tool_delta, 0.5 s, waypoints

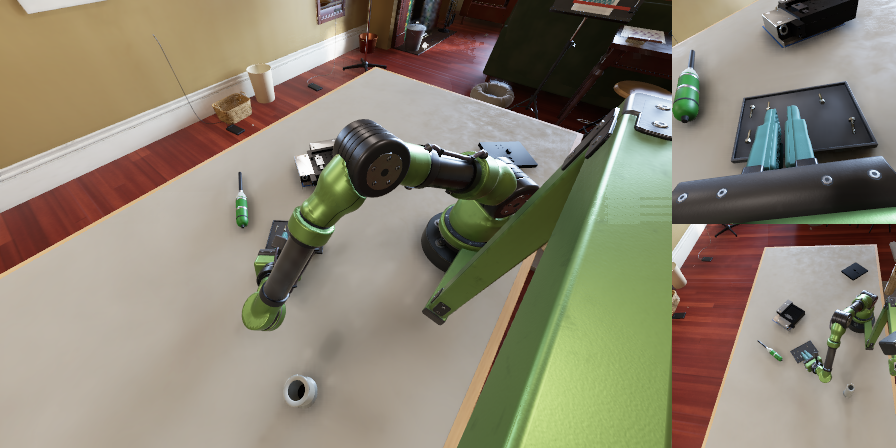R -119 508 324, 3 38 92, 100 1 -3, 10. Camera 537, 0 81 59, 100 0 0

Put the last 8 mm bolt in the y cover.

R493500504500500500500
